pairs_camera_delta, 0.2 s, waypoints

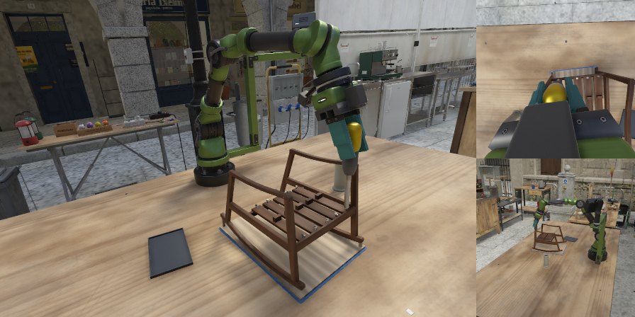R 225 -18 474, 32 95 5, -78 29 -55, 39. Camera 416, -9 -93 -35

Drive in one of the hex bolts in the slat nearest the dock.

position x=+0 y=-1 z=+1 rotation rx=+0.3 ry=-0.1 rz=+0.1 grip=-10
